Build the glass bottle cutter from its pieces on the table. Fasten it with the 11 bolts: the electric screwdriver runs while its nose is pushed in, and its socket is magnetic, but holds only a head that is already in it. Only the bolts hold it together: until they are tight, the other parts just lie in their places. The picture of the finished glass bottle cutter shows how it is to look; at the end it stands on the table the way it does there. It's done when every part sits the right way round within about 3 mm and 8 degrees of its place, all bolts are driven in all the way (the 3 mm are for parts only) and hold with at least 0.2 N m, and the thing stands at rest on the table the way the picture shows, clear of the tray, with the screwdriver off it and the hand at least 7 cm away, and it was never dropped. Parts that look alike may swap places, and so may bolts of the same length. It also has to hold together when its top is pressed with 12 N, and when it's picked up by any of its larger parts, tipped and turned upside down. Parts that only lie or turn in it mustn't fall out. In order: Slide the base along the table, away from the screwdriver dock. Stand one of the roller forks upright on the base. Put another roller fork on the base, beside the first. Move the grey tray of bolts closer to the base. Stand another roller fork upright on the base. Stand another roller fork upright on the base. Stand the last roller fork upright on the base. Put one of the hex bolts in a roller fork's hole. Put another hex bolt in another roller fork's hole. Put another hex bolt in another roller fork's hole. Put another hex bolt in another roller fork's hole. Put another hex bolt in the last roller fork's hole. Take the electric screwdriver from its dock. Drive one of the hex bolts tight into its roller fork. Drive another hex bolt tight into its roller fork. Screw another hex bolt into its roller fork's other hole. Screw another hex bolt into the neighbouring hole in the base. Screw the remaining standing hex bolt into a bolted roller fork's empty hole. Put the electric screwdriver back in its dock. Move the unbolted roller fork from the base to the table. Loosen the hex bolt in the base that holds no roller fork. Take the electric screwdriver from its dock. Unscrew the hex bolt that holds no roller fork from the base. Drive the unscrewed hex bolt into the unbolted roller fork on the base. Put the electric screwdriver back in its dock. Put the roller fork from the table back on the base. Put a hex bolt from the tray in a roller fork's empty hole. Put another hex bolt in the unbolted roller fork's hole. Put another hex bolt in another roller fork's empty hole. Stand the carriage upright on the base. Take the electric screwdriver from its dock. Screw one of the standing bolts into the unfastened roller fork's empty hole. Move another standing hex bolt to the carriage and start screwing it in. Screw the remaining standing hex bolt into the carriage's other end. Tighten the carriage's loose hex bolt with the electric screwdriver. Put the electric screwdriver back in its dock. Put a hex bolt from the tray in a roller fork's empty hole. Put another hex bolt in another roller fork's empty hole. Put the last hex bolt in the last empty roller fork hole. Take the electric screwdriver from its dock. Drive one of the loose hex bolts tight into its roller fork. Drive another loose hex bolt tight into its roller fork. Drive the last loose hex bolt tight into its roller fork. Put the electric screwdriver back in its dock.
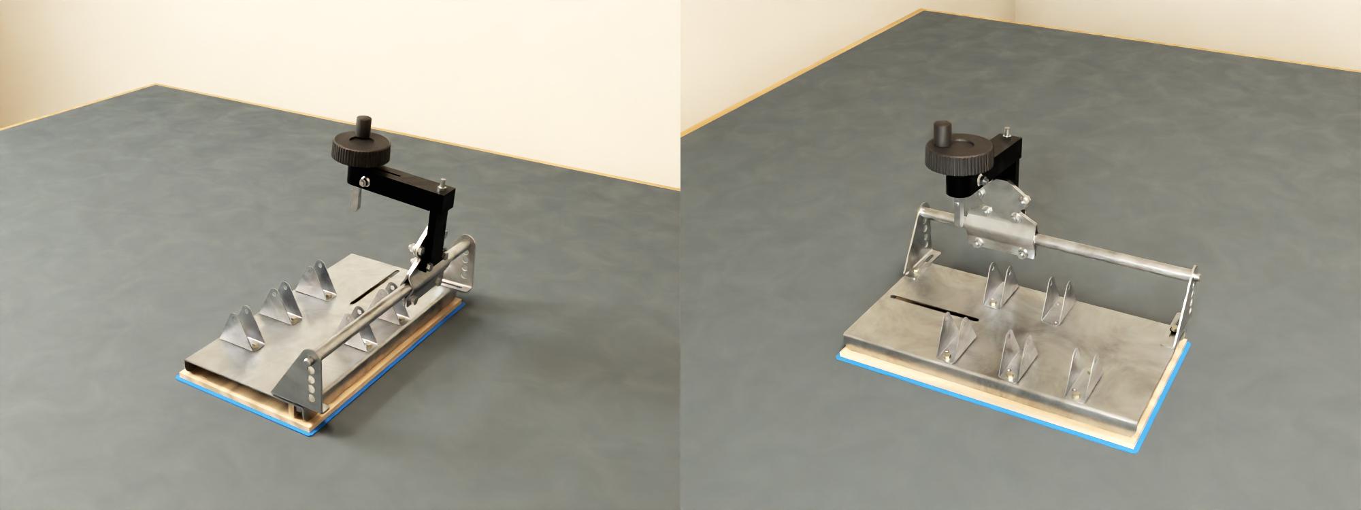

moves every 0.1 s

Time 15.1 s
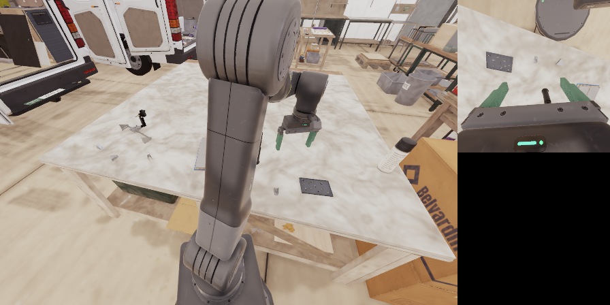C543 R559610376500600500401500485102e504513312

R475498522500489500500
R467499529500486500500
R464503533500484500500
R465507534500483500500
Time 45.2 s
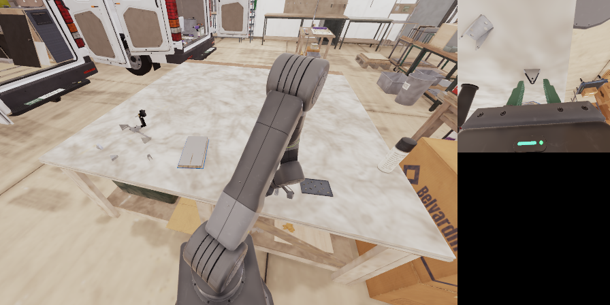C543 R528674373449581528452501412039e534536343

R497497498496474489500
R497499499497471488500
R497499499498471488500
R497498499499471487500
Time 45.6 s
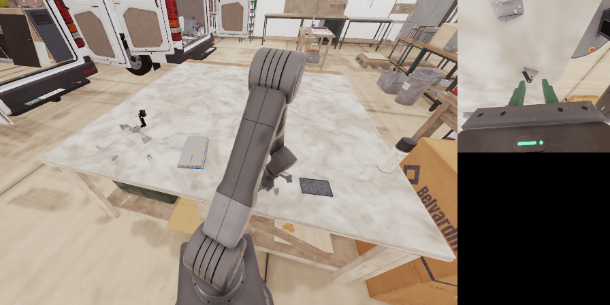C543 R527673372458591503496501400034e524534347

R497499499500471487500
R497499500502471487500
R498498501503470488500
R498497502505470488500
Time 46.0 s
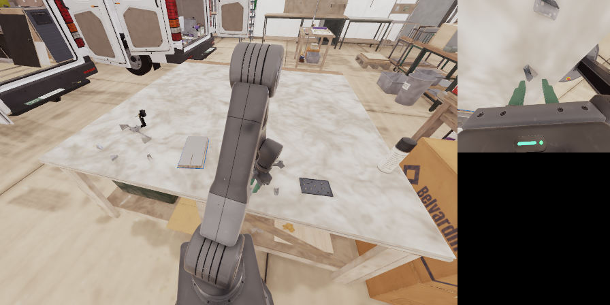C543 R527673373478597491539501408034e514532349

R498498502506471488500
R498498502507472489500
R498499503507472491500
R498501503507476493500
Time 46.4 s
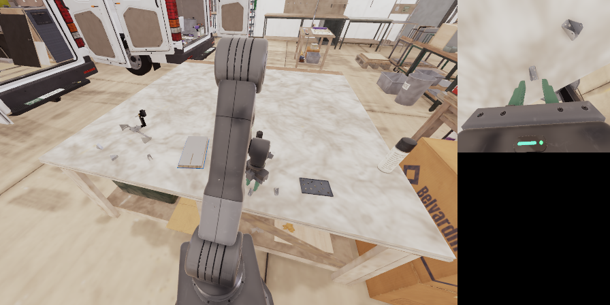C543 R526672375495600495573500432034e506529348

R498504503506482495500
R499505502504489497500
R500505501502495498500
R501503500
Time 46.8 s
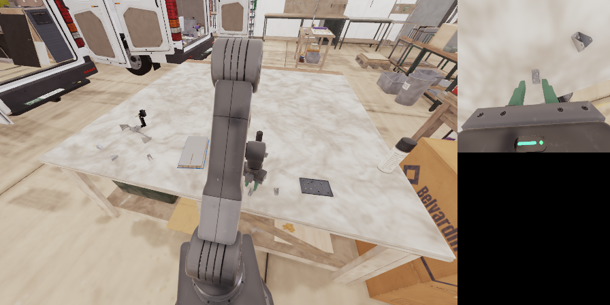C543 R526675376500600500582500443034e504530349

R500501499
hold
hold
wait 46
R500501499
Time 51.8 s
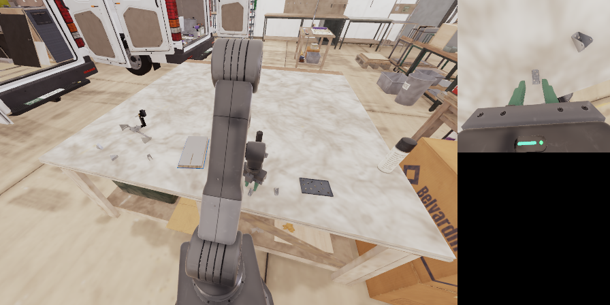C543 R526675376500600500582500443034e504530349

R501503498
R501505497
R501507497
R500510497
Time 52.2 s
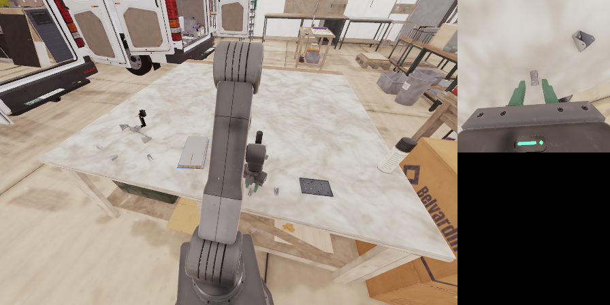C543 R526678375500600500582500443034e505531351

R500511498
R500510498
R500508499
R499506499
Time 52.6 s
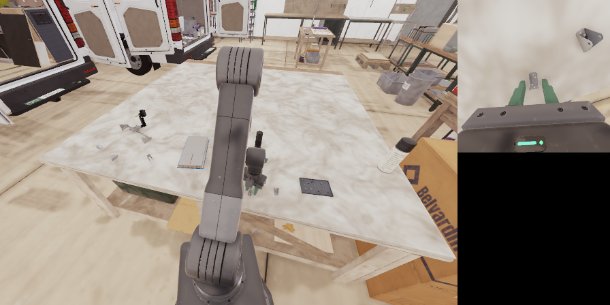C543 R526682374500600500582500443034e506535355

R499503500
hold
R500500499
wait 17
R500499499500500500466
hold
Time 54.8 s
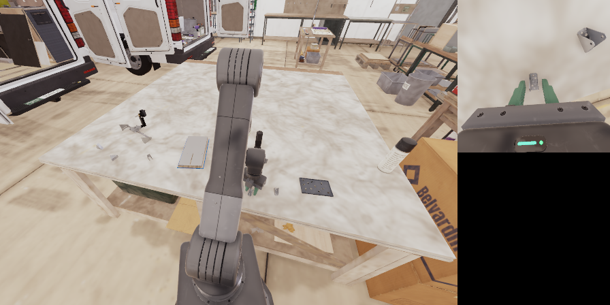C543 R526683374500600500582500443034e506536356

hold
hold
hold
hold
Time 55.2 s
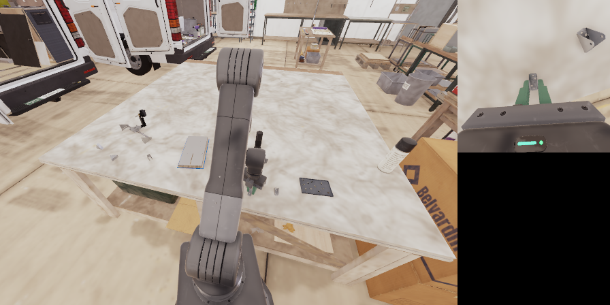C543 R526682374500600500582500443016e506535356

hold
hold
hold
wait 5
R499497500500501500500
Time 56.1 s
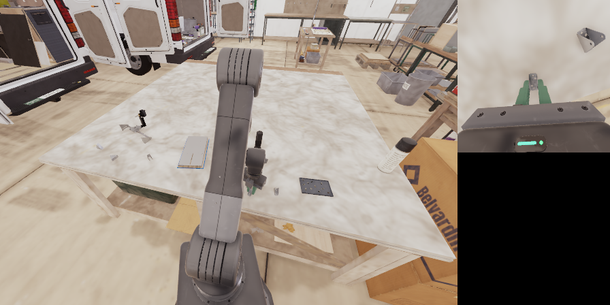C543 R526682374500600500582500443016e506535356

R498494501500503500500
R494490504500510500500
R489488508500517500500
R485487513500525500500
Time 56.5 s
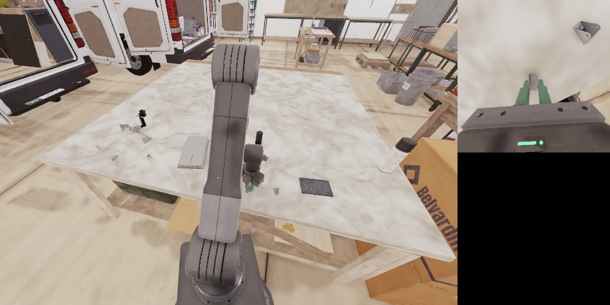C543 R524679377500600500573500432016e503533353

R482487517500532500500
R480487519500536500500
R478487519500536500500
R478488519500536500500
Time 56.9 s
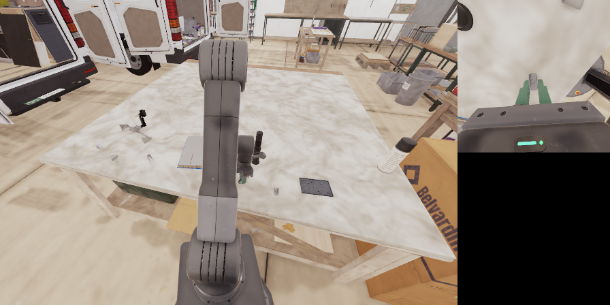C543 R515673386500600500526500403016e497531351

R478488517500537500500
R479488517500537500500
R479489518501537500500
R479491519501536500500
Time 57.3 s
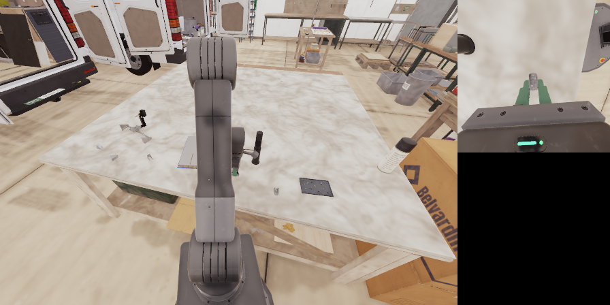C543 R506669394500600500471500404016e491530350

R479493519500536500500
R479494520500537500500
R479495520500537501500
R478495520500536501500
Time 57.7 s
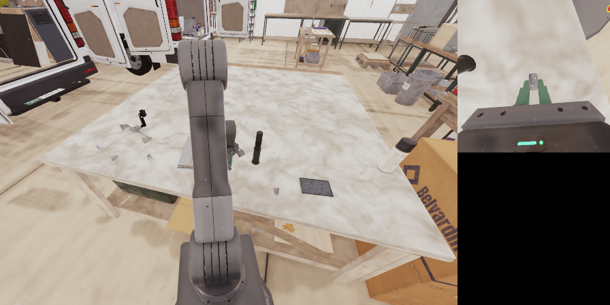C543 R497666403500600500426500432016e486531351

R478495519500536500500
R478495519500537500500
R479496519501537500500
R480496519501536500500
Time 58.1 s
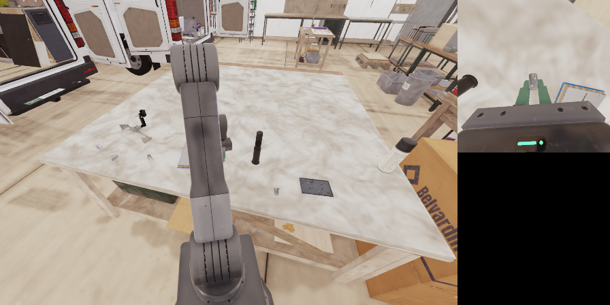C543 R488665411501600500402501480016e481533354

R479495519500536500500
R478494519500537500500
R477495519500537500500
R477497519500536500500
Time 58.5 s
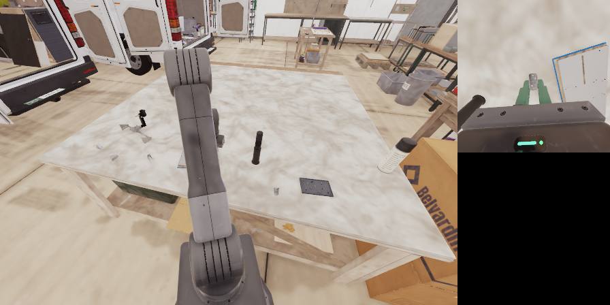C543 R480663419501600500404501527016e476536356

R477500520501536501500
R477502520501536501500
R478504520500537500500
R478504520500537500500
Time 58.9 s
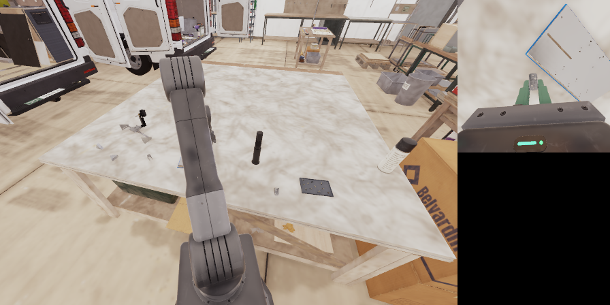C543 R469664429501600499436501577016e471541361

R480504519501536500500
R480503518501536500500
R479503518500535500500
R481505516500531500500
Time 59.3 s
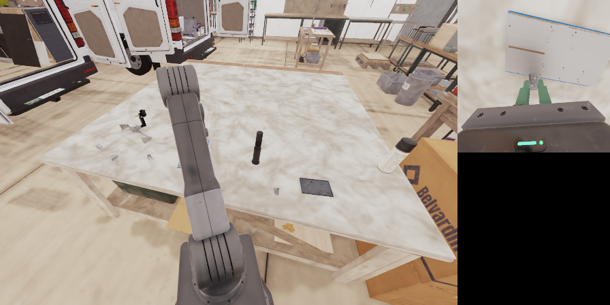C543 R460666437501600499483501599016e466547365

R485509512501525500500
R491513508501517501500
R496514505501509501500
R500513501
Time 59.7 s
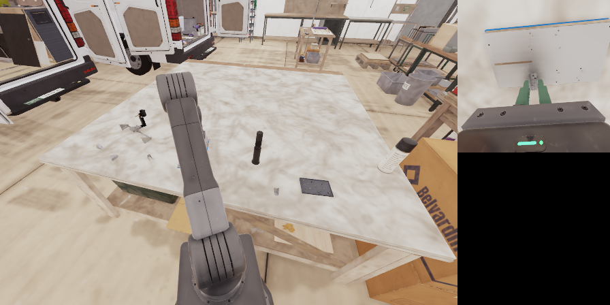C543 R457672440500600500505500600016e463553369

R501509499500501500500
R501505499
hold
hold
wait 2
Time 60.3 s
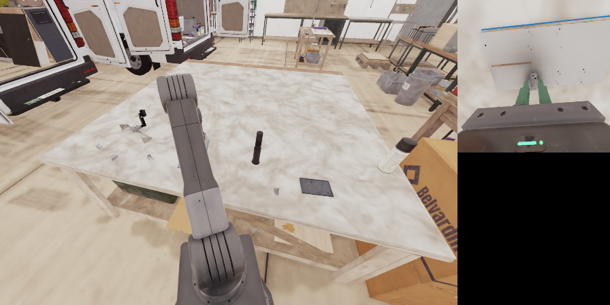C543 R457674440500600500505500600016e463554370

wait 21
R501501499
R501503499
R502505499
R501505499
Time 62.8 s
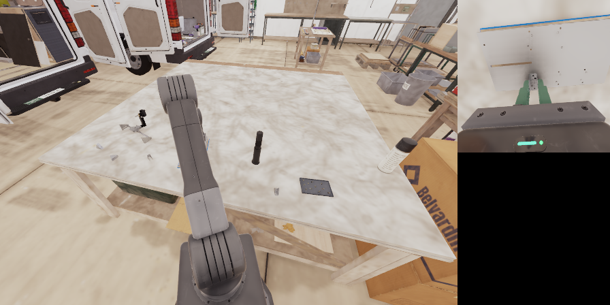C543 R457675440500600500505500600016e463555371

R501505499
R500504500
R500503500
R500501499
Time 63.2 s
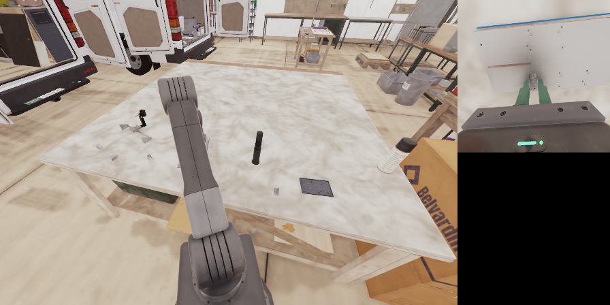C543 R457677440500600500505500600016e463556371

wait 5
R500500499500500500515
R500500499500500500512
hold
hold
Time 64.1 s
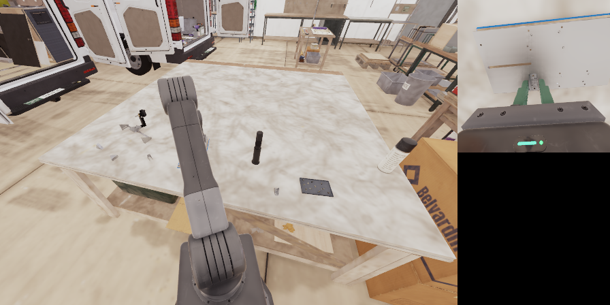C543 R457677440500600500505500600028e463556371

hold
R501495499
R501491499
R501487499
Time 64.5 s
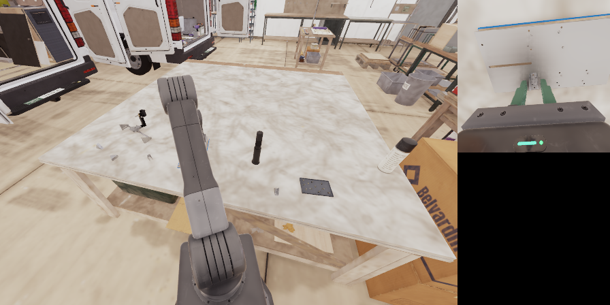C543 R457676440500600500505500600028e463555371

R501485499
R501486499
R500490499
R500495499
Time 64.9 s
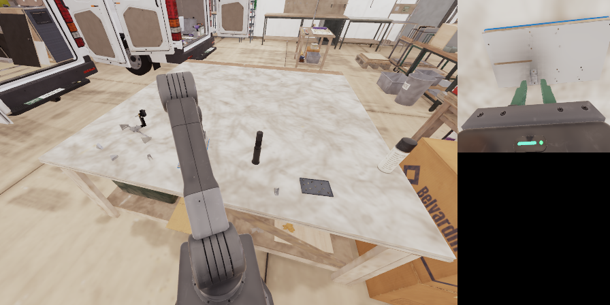C543 R457671440500600500505500600028e464553369

hold
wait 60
R501498499
R503495498500499500500
R508492495500497500506
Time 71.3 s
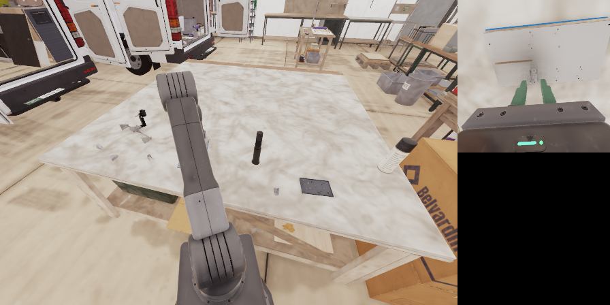C543 R458670440500600500505500600028e464552368

R517489489500493500500
R526487483500489500500
R534486477500485500500
R540487474500483500500
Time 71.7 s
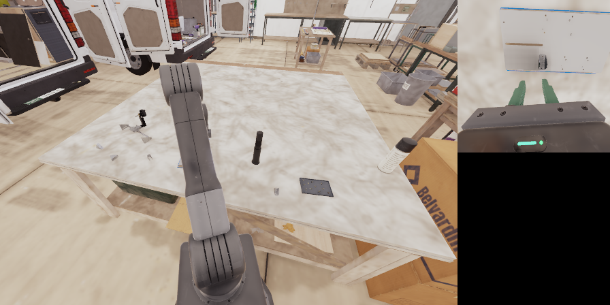C543 R465665435500600500493500600034e470544364

R543489473500482500500
R544490474500482500500
R543491473500481500500
R542493473500481499500
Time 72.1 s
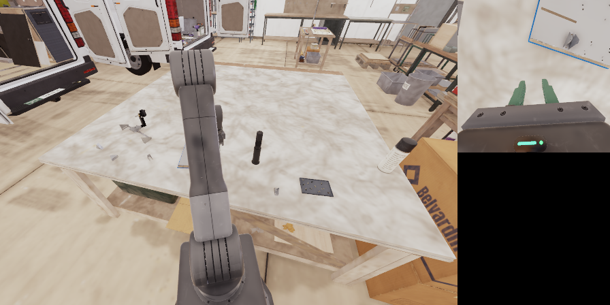C543 R486661422500600500463499593034e480536357

R543497474500481499500
R544499474500482500500
R544500473499482500500
R544499472499482499500
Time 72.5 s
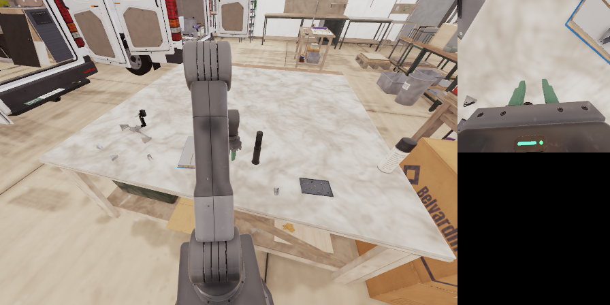C543 R504660411500600500439500579034e489531352

R543500471500481499500
R542501470500481500500
R541503470500481500500
R541505472500482499500
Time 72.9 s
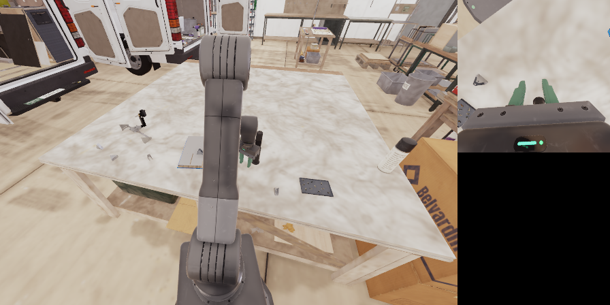C543 R522661399500600500419500559034e499528348

R540508472500482499500
R540511472500481499500
R543514473500481500500
R544514473500481500500
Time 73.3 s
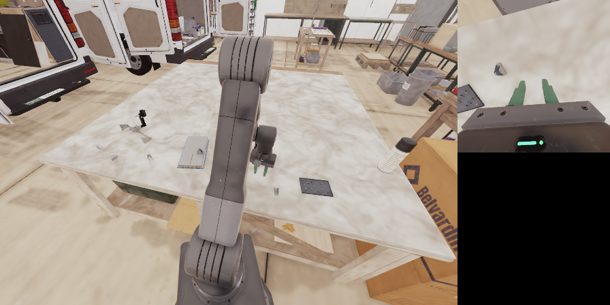C543 R540666387500600500406500535034e510529346

R543513473500482499500
R538512475500483499500
R530513480500487499500
R520512487500491499500
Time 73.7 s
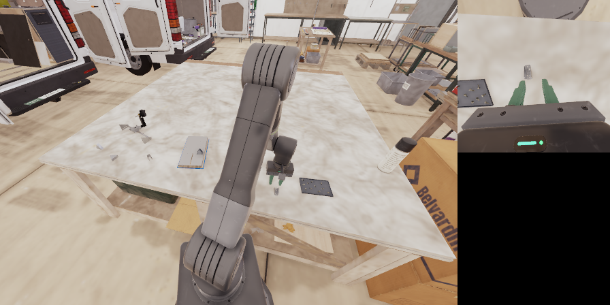C543 R556671377500600501401500512034e521532346

R510509494
R503505498
hold
R499500500500499500500
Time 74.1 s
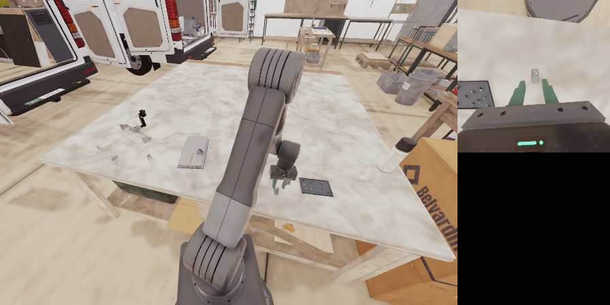C543 R559674375500600500400500508034e524534347

hold
hold
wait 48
R499500499
R498502499
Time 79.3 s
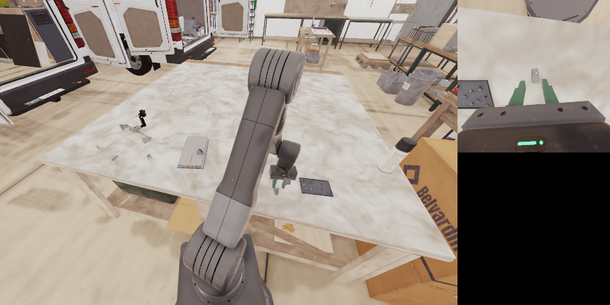C543 R559675376500600500400500507034e524534347

R498505500
R497507500
R498509499500501500500
R498511497
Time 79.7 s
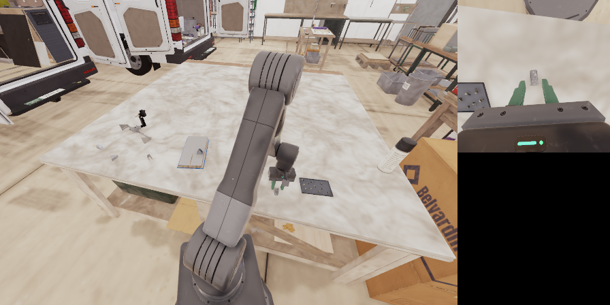C543 R558678376500600500400500508034e525536350

R498511498
R498509500
R499506500
R500504499
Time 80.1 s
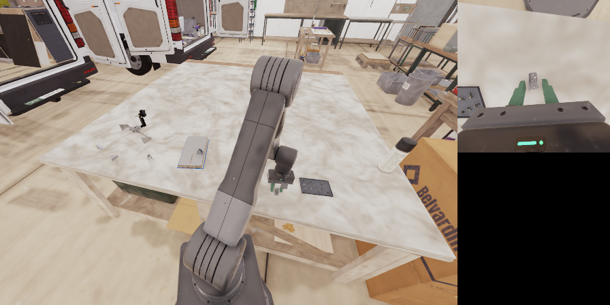C543 R558682376500600500400500508034e526539352

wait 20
R499499499500500500466
hold
hold
hold
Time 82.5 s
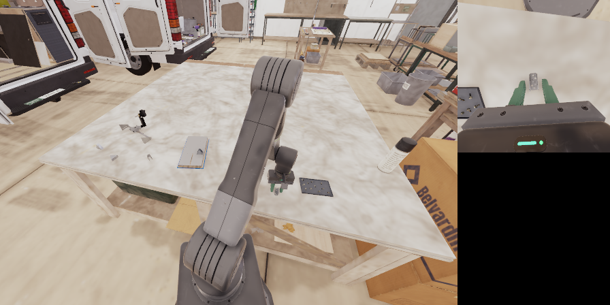C543 R558682376500600500400500508028e527539353

hold
hold
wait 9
R499498500
R497496501500501499500
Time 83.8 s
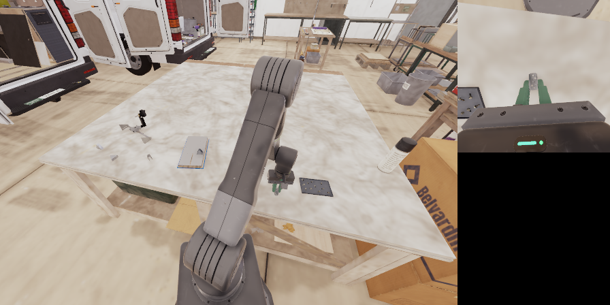C543 R558682376500600500400500508016e526539352

R492492506500503499500
R484487513500507500500
R475484519500511500500
R467482523500514500500
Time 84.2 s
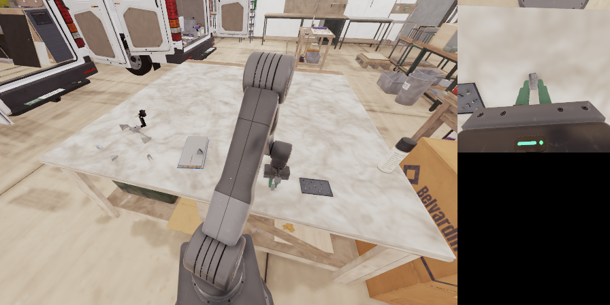C543 R553678380501600500401501515016e520536352

R462482526500516500500
R460483529500518501500
R459483531501518501500
R459484531501518500500
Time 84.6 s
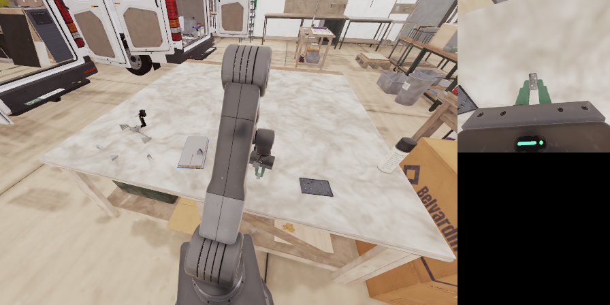C543 R538671392501600500408501539016e508533353

R460485530500518500500
R460487529500518501500
R460490529500518501500
R458493530500518500500
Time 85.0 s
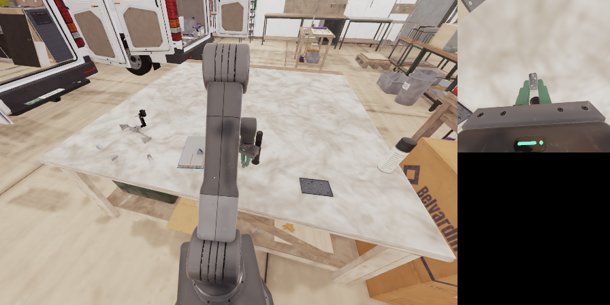C543 R521665405501600500421501562016e497533354

R456495531501518500500
R457496531501518500500
R458496532501519501500
R458496534500519501500
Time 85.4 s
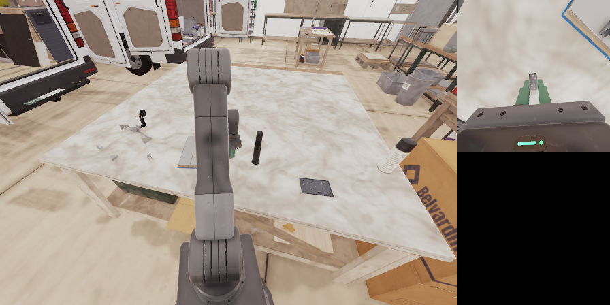C543 R500663421501600500444500583016e487537359

R458497534500518500500
R457499534500518500500
R456501534501518500500
R456502533501518501500
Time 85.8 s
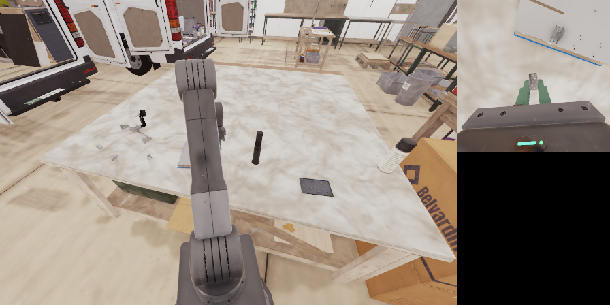C543 R482663436501600499468501595016e477544365

R458503532501519501500
R459504533501519500500
R462506531500517500500
R468510524500513500500
